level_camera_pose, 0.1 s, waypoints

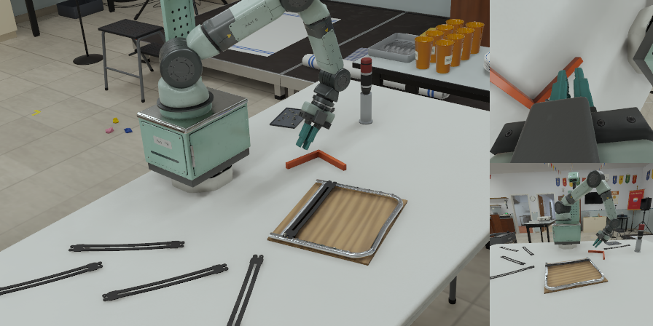R 105 936 1836, -48 81 -32, -85 -53 -7, 12. Camera 1006, -4 47 88, 100 8 0
R526734709452581468415447493012

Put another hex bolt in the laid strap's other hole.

R526734744488580441409467474012
